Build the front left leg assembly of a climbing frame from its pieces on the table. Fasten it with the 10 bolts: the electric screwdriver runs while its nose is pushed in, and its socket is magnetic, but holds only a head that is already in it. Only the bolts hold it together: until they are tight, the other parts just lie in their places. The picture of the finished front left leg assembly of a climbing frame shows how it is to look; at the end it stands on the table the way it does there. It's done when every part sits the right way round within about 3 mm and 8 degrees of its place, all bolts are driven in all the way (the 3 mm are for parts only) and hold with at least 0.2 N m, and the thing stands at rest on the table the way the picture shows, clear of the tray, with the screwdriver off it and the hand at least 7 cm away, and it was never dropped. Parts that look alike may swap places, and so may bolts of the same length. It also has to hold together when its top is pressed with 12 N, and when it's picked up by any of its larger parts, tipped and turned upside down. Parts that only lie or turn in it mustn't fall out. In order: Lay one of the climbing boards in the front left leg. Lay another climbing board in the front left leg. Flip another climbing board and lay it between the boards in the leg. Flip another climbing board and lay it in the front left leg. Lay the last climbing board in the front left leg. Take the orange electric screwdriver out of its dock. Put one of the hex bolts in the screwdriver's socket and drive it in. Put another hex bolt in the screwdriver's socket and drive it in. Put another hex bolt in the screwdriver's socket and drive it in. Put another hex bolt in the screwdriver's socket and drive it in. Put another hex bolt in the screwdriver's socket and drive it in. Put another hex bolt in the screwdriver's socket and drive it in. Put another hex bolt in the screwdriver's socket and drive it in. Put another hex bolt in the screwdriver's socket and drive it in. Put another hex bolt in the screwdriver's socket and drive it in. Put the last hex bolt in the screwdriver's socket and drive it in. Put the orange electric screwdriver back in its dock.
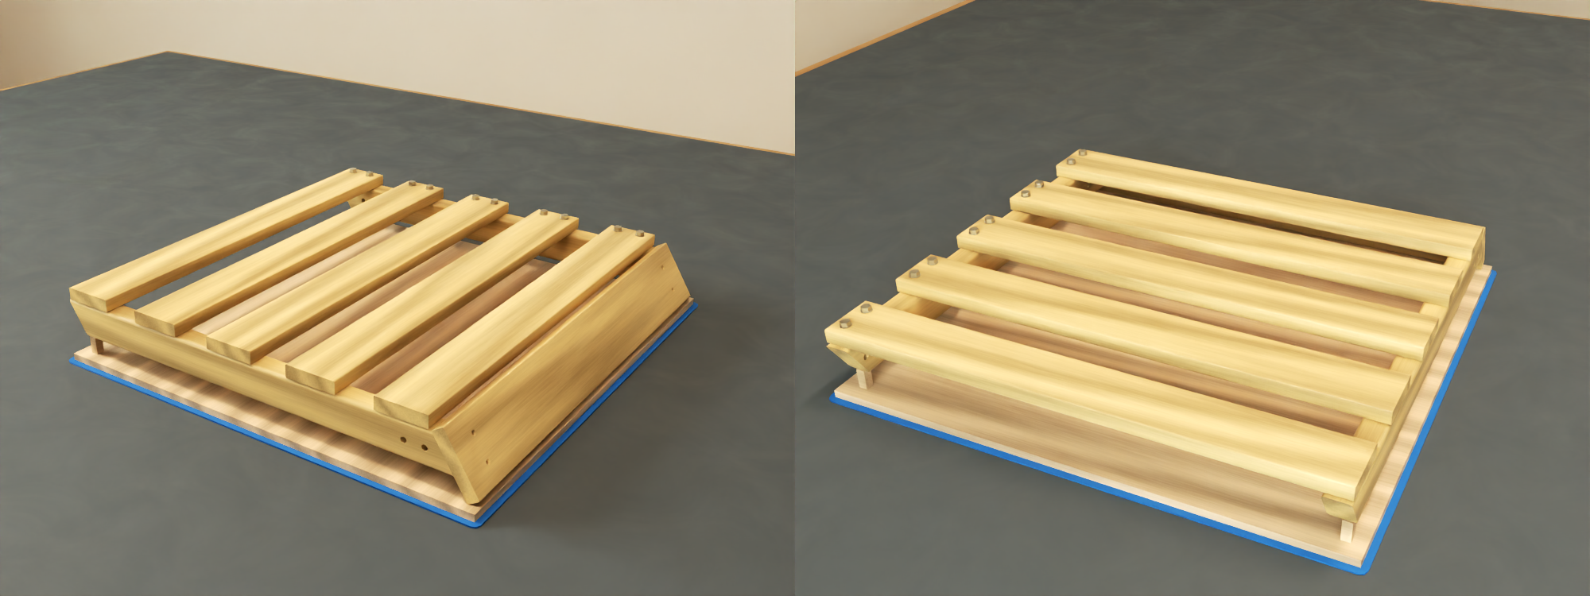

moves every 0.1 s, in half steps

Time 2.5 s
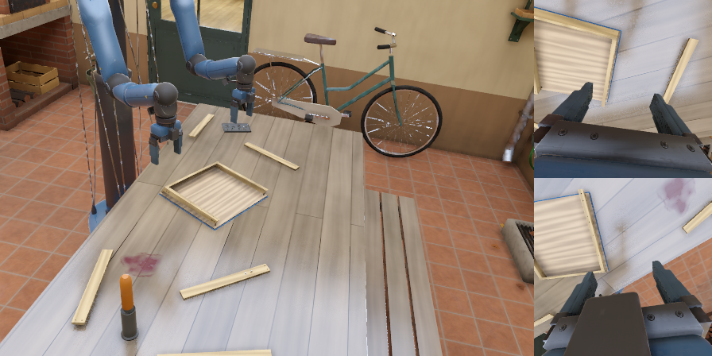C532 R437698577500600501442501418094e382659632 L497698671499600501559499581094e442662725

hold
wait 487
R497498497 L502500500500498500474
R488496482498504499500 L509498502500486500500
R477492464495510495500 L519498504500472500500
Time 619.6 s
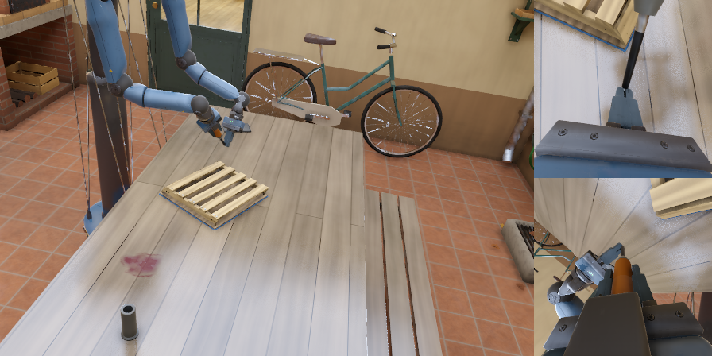C532 R471724686527576559434559454030e375669660 L481753708476582448409500542002e424668755

R500498500501510506500
R500498500500504502500
hold
hold
hold
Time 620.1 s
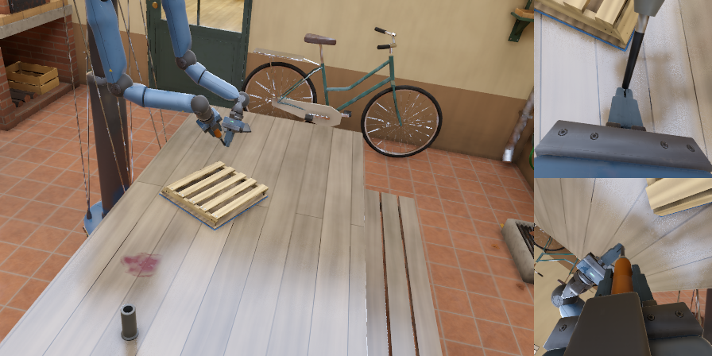C532 R471724686527576559430557457030e375669660 L481753708476582448409500542002e424668755

hold
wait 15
L500500500500502500514
L500500500500502500507
L500500500500500500500
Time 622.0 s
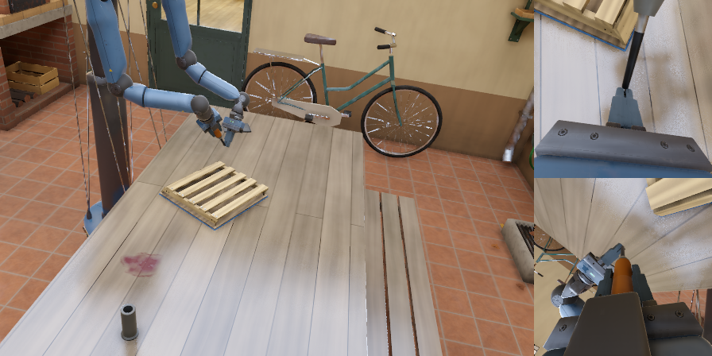C532 R471724686527576559430557457030e375669660 L481753708475582448410500543004e425668755

hold
L500496502500500500540
L504484507500500500540
R497494497 L506468515498500500540
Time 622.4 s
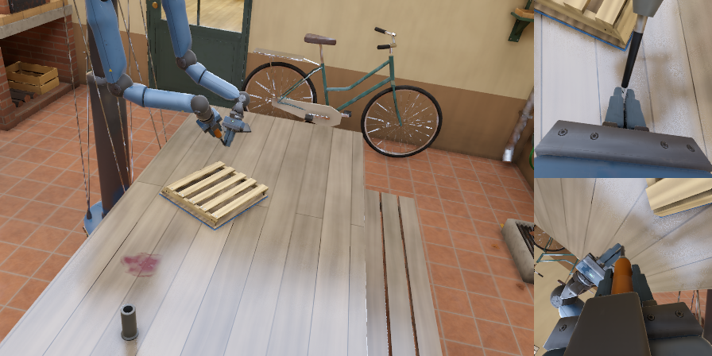C532 R471724686527576559430558457030e375669660 L481752708475582448409500543007e424668755

R493480487500498500500 L510448524498500500540
R491468481498494499500 L510434533500500500534
R494468483493486496500 L505426538
R500472490488480493500 L501428537
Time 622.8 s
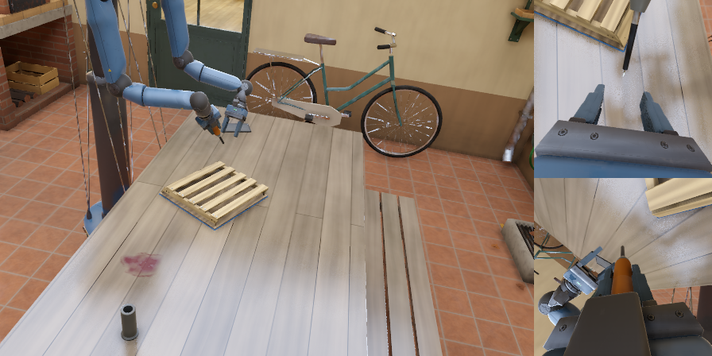C532 R470719683526577558432557454030e375669660 L483740714476582448409500542059e420669757

R505474495483472490500 L498436533
R507474496481468488500 L496448528
R507472496481466488500 L497464521
R506472490481466488500 L499478513
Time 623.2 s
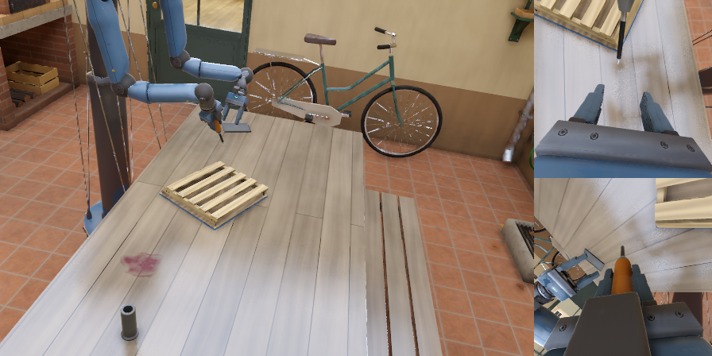C532 R471713682519583552452554431030e379668660 L482726721476582448409500542060e416670759

R500482473479468489500 L497490505
R493490452478470487500
R484496434478470487500
R475502422478470487500
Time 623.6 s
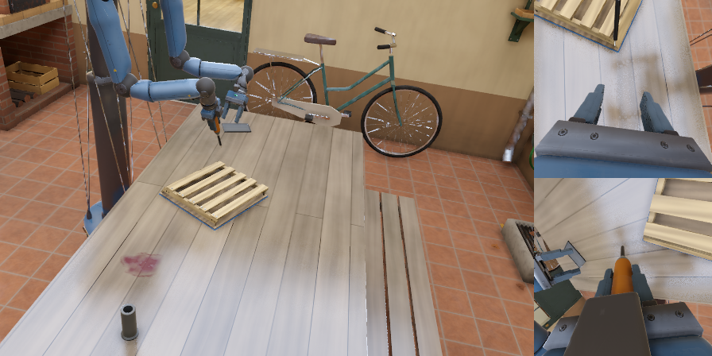C532 R470711674516589543472546416030e381668659 L482725722475582448409500542060e416670759

R471504414476468487500
R467504413475468490500
R462502417475468491500
R458502418476466493500
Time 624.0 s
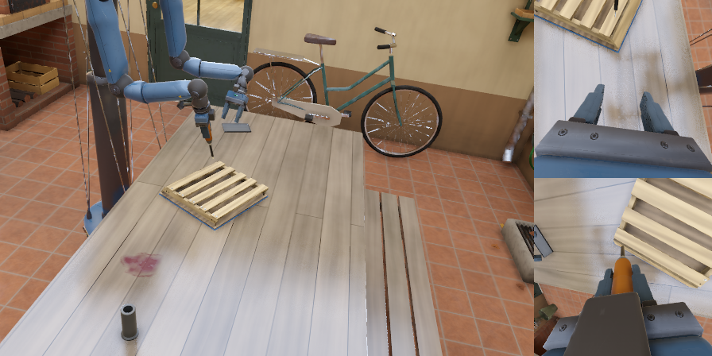C532 R464712656516594531498531405030e376669657 L482725722475582448409500542060e416670759

R455500416476466495500
R450498417477466499500
R444498421478466501500
R438496422478464503500
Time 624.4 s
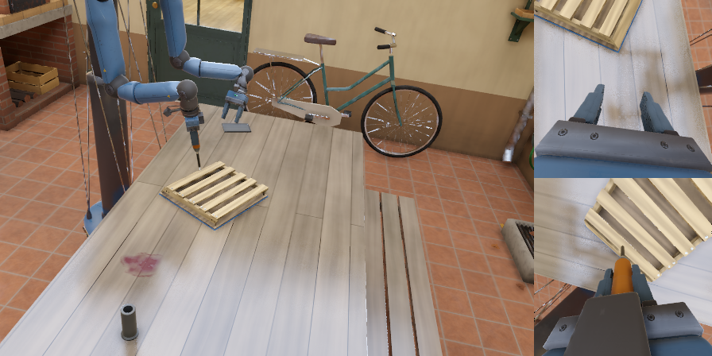C532 R452712635511598516527512405030e372669657 L482725722475582448409500542060e416670759

R433494425479464505500
R432492432481464509500
R435492442484466510500
R443496452488472509500
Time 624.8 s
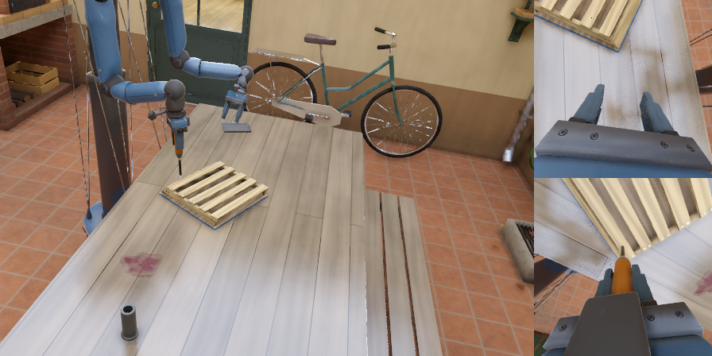C532 R437711620504600504552502415030e368670658 L482725722475582448409500542060e416670759

R457504467492480508500
R475510481495488505500
R488508493
hold
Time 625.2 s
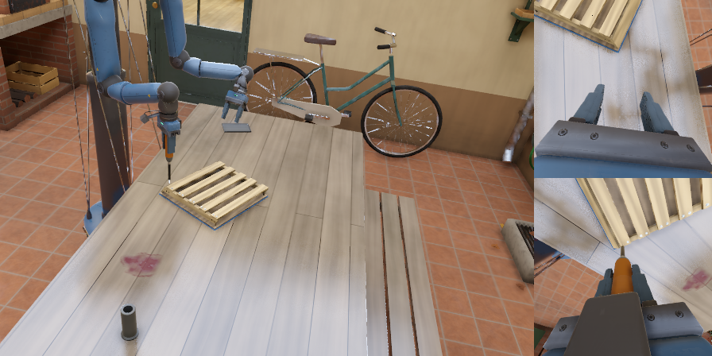C532 R431712615499600500560501420030e366670658 L482725722475582448409500542060e416670759

hold
hold
hold
hold
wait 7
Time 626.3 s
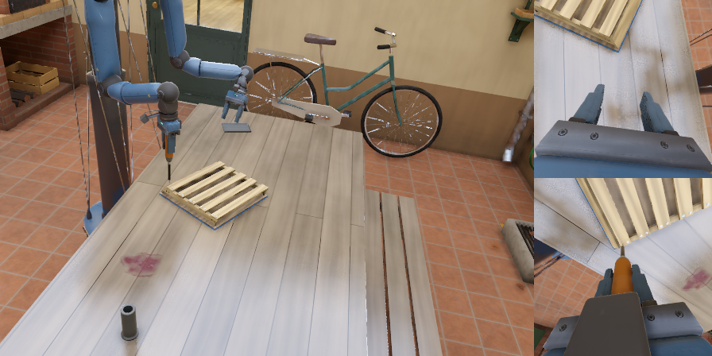C532 R431712615499600500560501420030e366670658 L482725722475582448409500542060e416670759

hold
hold
R500504500
R500514498
R498516499
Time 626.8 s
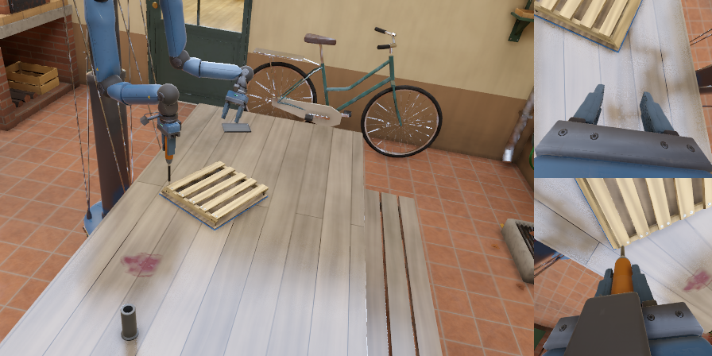C532 R431714615499600500560501420030e366670658 L482725722475582448409500542060e416670759

R498510500
R500504500
R500502500
R500500500
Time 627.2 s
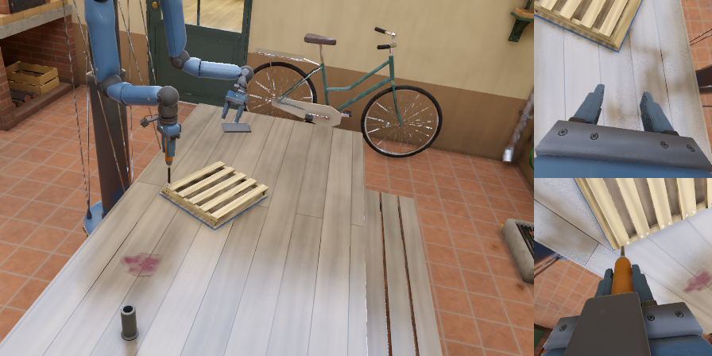C532 R431716615499600500560501420030e365670659 L482725722475582448409500542060e416670759

R500500500
hold
hold
R500500500
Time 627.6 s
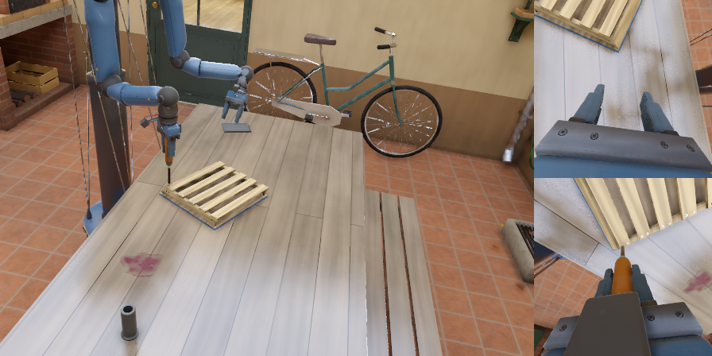C532 R431716615499600500560501420030e365670659 L482725722475582448409500542060e416670759

hold
R498500500
R498502500
hold
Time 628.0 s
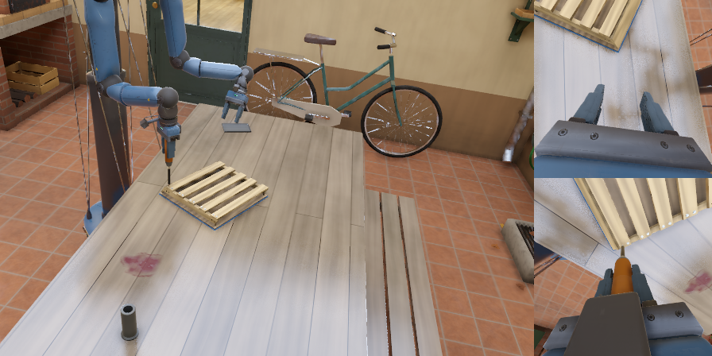C532 R431717615499600500560501420030e365670659 L482725722475582448409500542060e416670759

hold
R500498500
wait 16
R500500500
R500502500
R500504500
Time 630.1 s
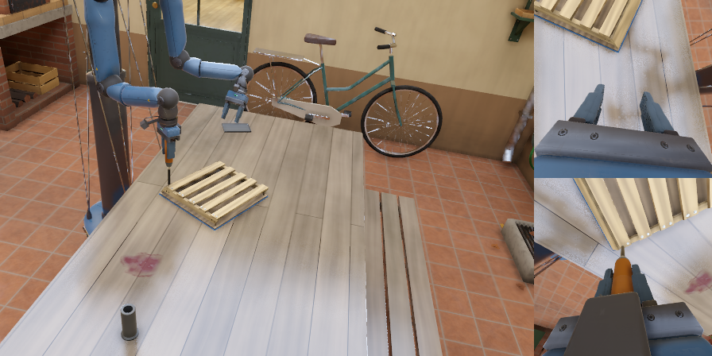C532 R431718615499600500560501420030e365670659 L482725722475582448409500542060e416670759

hold
R500500500
R500500500
hold
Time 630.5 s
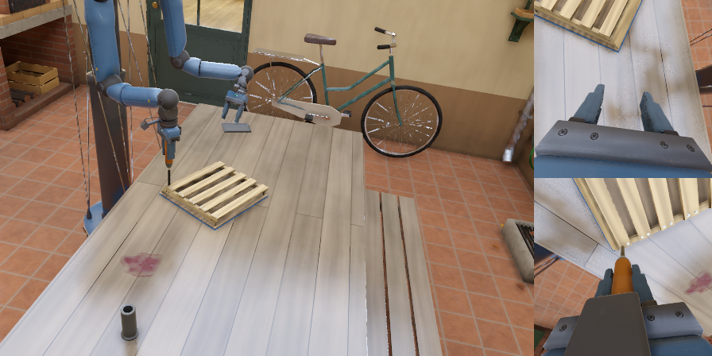C532 R431719615499600500560501420030e365670659 L482725722475582448409500542060e416670759

hold
R500500500
R500502500
R500504500
R500506500
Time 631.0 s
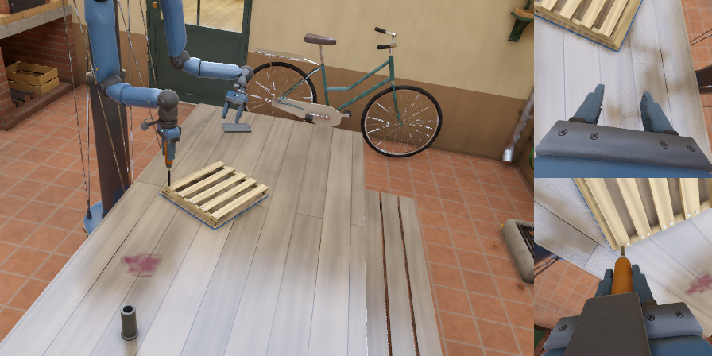C532 R431719615499600501560501420030e365670659 L482725722475582448409500542060e416670759

R500510500
R500510500
R500510500 L502500500
R500510500
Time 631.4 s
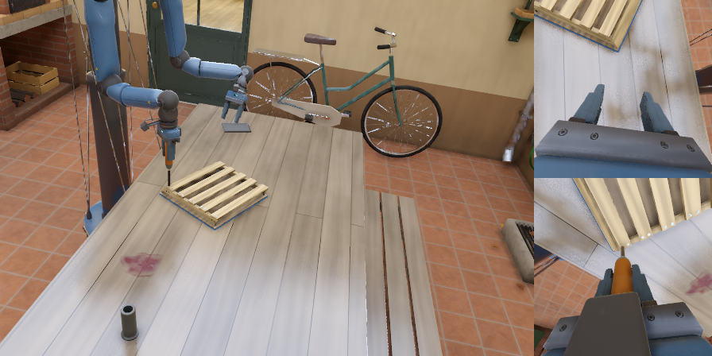C532 R431720615499600500560501420030e365670659 L482725722475582448409500542060e416670759

hold
hold
hold
hold
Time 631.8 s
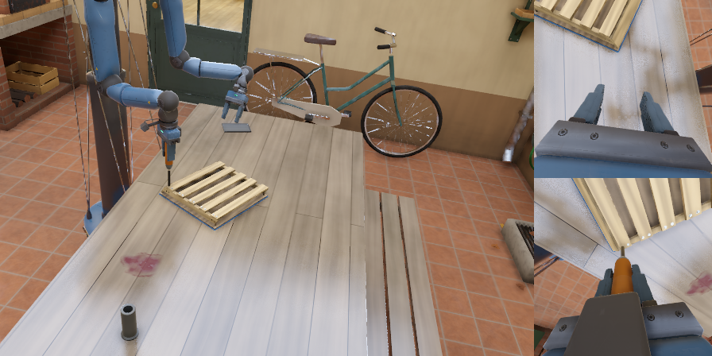C532 R431720615499600500560501420030e365670659 L482725722475582448409500542060e416670759

hold
hold
hold
hold
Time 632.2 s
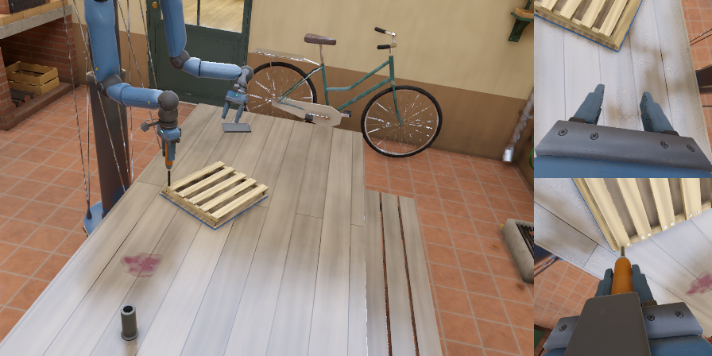C532 R431720615499600500560501420030e365670659 L482725722475582448409500542060e416670759

hold
hold
hold
hold
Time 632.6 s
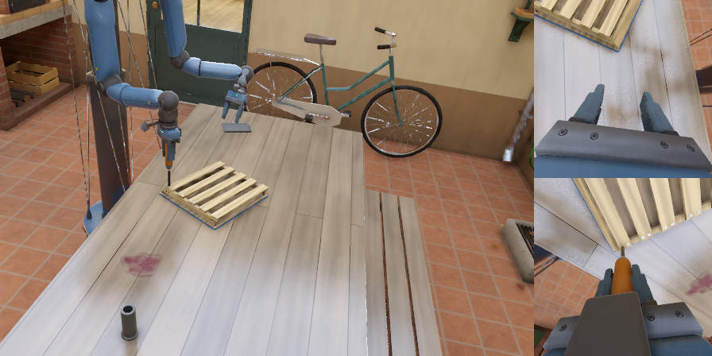C532 R431720615499600500560501420030e365670659 L482725722475582448409500542060e416670759

hold
hold
hold
R500508500
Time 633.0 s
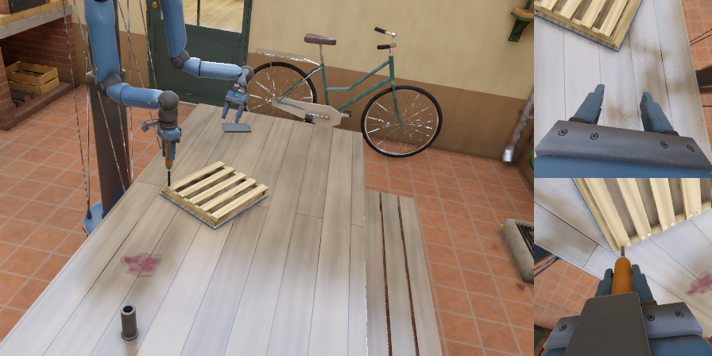C532 R431720615499600500560501420030e365670659 L482725722475582448409500542060e416670759

hold
R500510500
hold
R500510500
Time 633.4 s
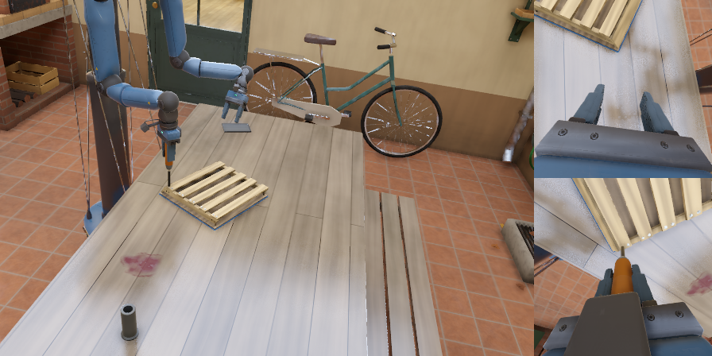C532 R431721615499600500560501420030e365670659 L482725722475582448409500542060e416670759

hold
hold
hold
hold
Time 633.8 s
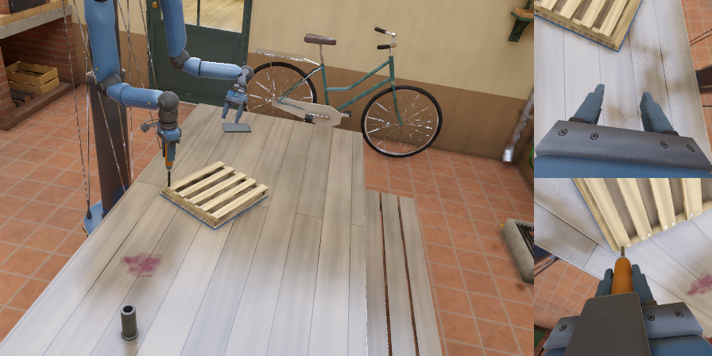C532 R431721615499600500560501420030e365670659 L482725722475582448409500542060e416670759

hold
hold
hold
hold
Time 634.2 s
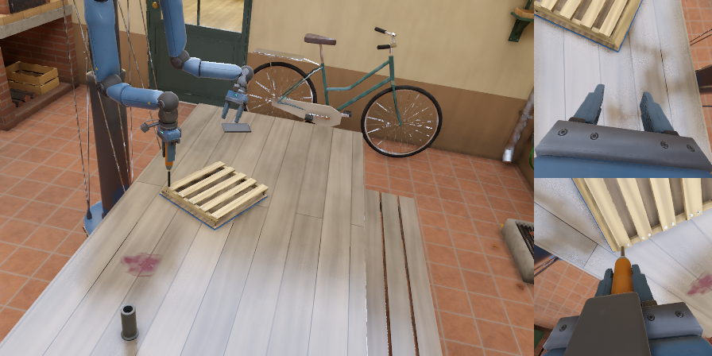C532 R431721615499600500560501420030e365670659 L482725722475582448409500542060e416670759

hold
hold
hold
hold
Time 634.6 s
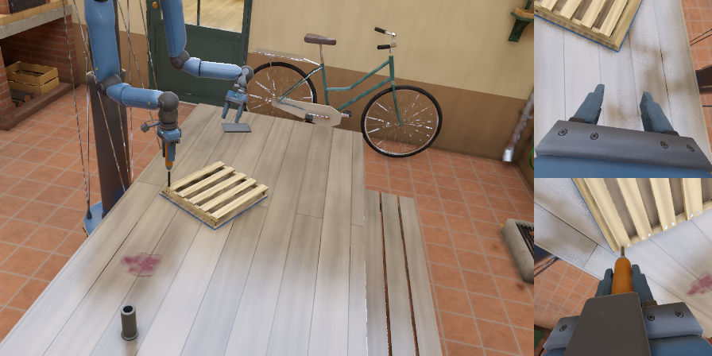C532 R431721615499600500560501420030e365670659 L482725722475582448409500542060e416670759

hold
hold
hold
hold
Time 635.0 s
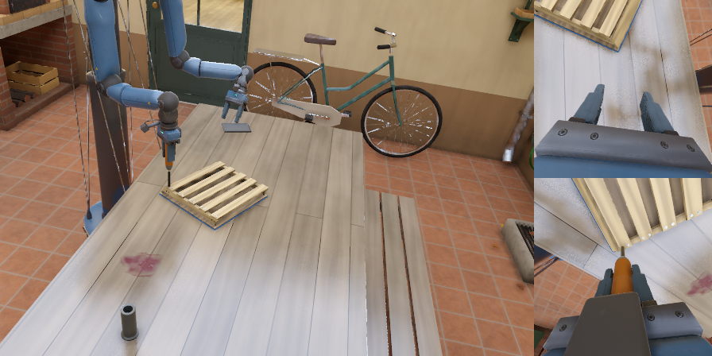C532 R431721615499600500560501420030e365670659 L482725722475582448409500542060e416670759

hold
hold
hold
hold
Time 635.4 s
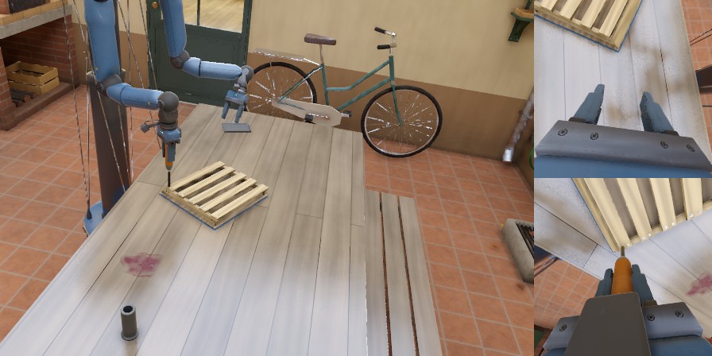C532 R431721615499600500560501420030e365670659 L482725722475582448409500542060e416670759

hold
hold
hold
hold
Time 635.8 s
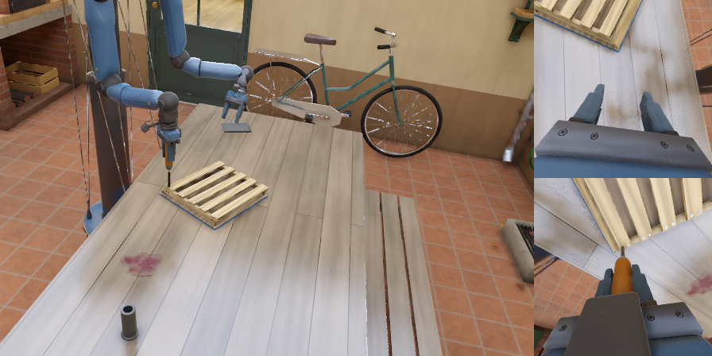C532 R431721615499600500561501421030e365670659 L482725722475582448409500542060e416670759

hold
hold
hold
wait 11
R500504500
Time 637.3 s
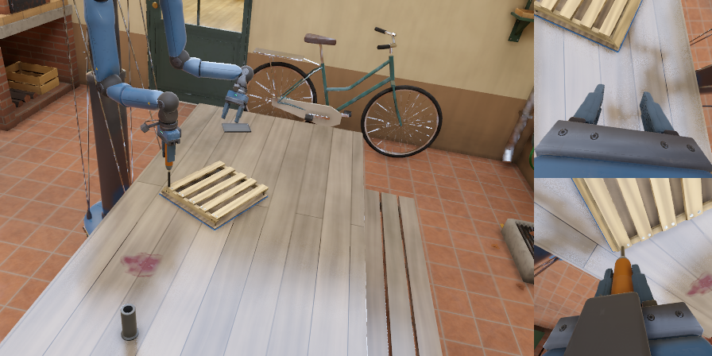C532 R431721615499600500560501420030e365670659 L482725722475582448409500542060e416670759

R500500500
R500496500
R500490500
R500482500
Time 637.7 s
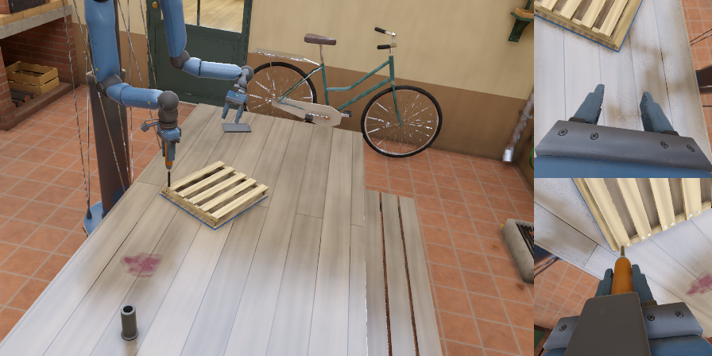C532 R431720615499600500560501420030e365670659 L482725722475582448409500542060e416670759

R500466500
R499462502
R499464502
R498472500
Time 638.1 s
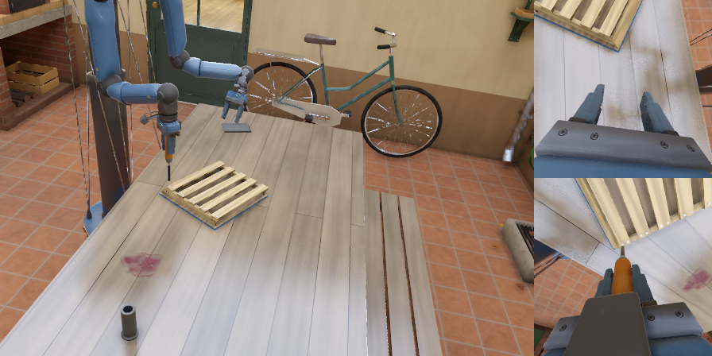C532 R431713615500600500560500420030e366670658 L482725722475582448409500542060e416670759

R500482498
R500490498
hold
hold
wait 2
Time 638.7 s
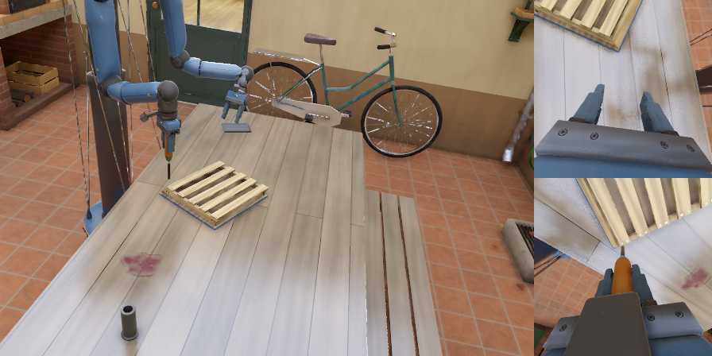C532 R431711615499600500560501420030e366670658 L482725722475582448409500542060e416670759

R500498502
hold
hold
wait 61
B501497500
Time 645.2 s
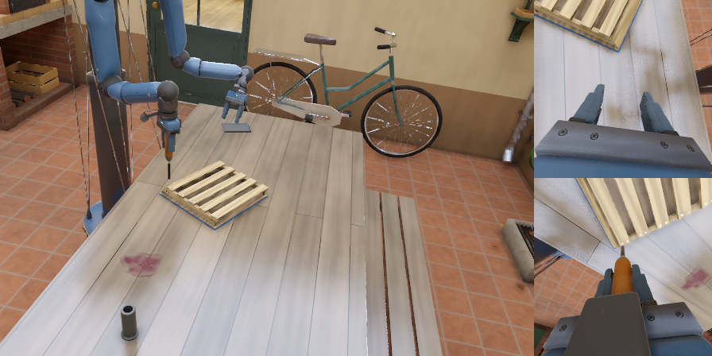C532 R431711615499600500560501420030e366670658 L482725722475582448409500542060e416670759

B502491500
B505483500
B507474500
L498498492502500500500 B509465500
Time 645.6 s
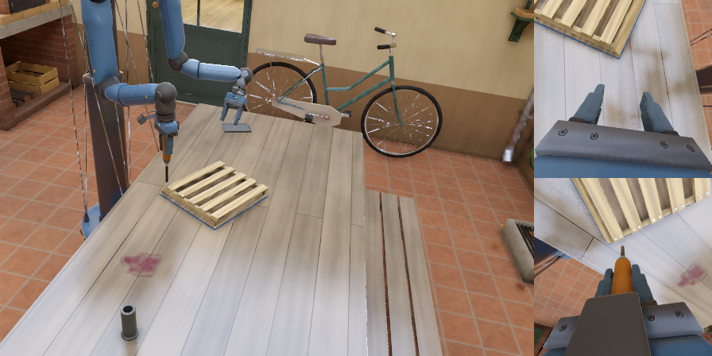C532 R430711607499600500560500420030e365670651 L481725714475581447409500542060e415670752

B511457500
B513452500
B515446500
B516441500
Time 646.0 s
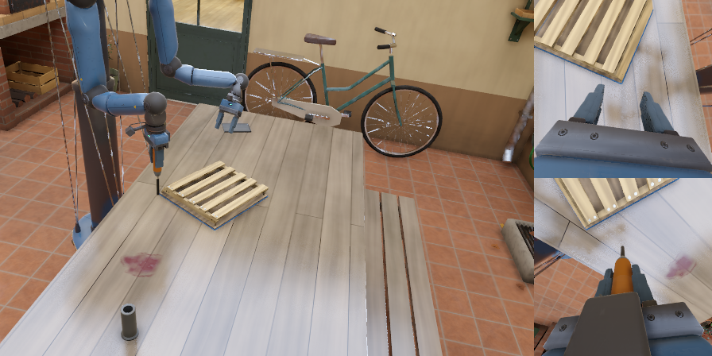C532 R425711583499600500560501420030e361670630 L477725690475582448409500543060e412670730

B517438500
B517436500
B518434500
B518433500
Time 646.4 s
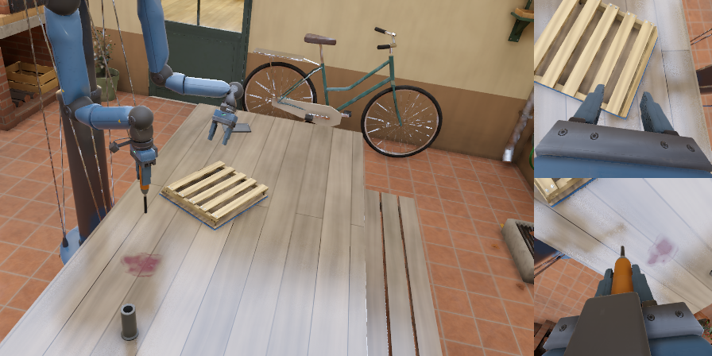C532 R421711554499600500560501420030e357670601 L472725661475582448409500542060e407670702

B518434500
B516438500
B516441500
B515445500
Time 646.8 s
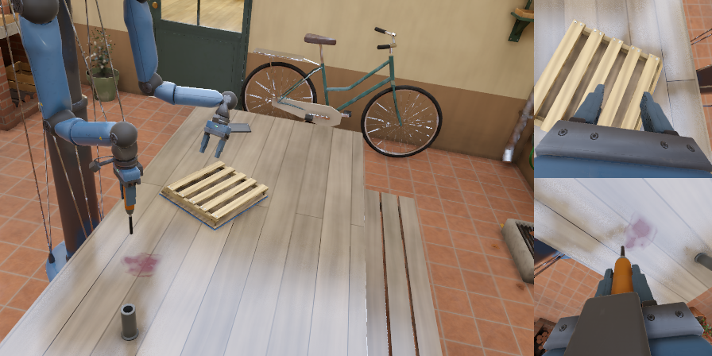C532 R416711529499600501560501420030e352670573 L467725636475582448409500542060e402670673

B513451501
B511457500
B510464500
B508472500
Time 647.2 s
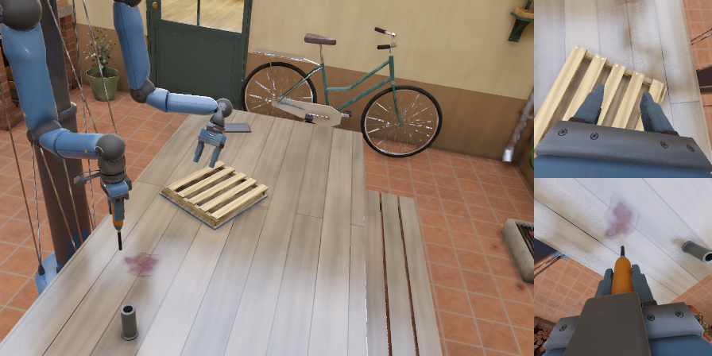C532 R413711507499600501560501420030e349670553 L464725615476582448409500542060e399670653

B505481500
B503489500
hold
hold
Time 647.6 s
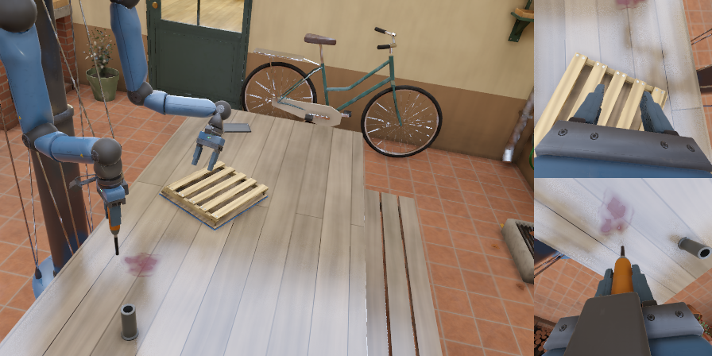C532 R412711503499600501560501420030e348670547 L463725611475582448409500542060e398670647

hold
hold
hold
hold
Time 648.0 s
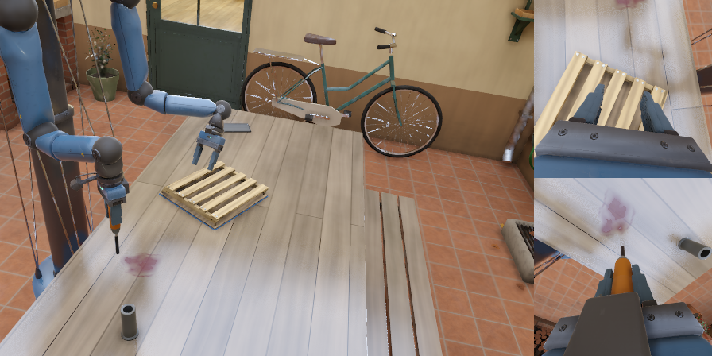C532 R412711504499600500560501420030e348670547 L463725611475582448409500542060e398670648

hold
hold
hold
hold
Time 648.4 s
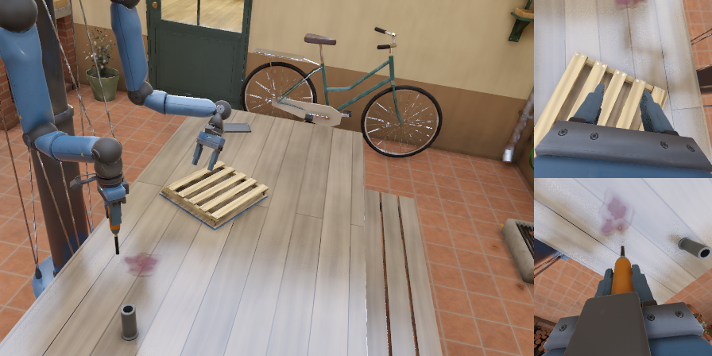C532 R412711504499600500560501420030e348670547 L463725611475582448409500542060e398670648

hold
hold
hold
hold
